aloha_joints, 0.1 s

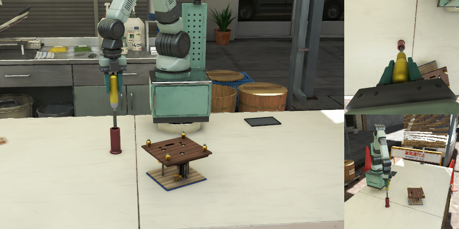R joints 40 16 -4 127 3 36 -57, 265 -278 259, 1 0 -100, -19 98 0, 34. Camera 1838 -210 707, -94 9 -33, 9 100 1
[0.696, 0.287, -0.068, 2.219, 0.051, 0.632, -0.988, 0.37]

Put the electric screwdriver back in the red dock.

[0.698, 0.309, -0.066, 2.228, 0.055, 0.600, -0.991, 0.00]
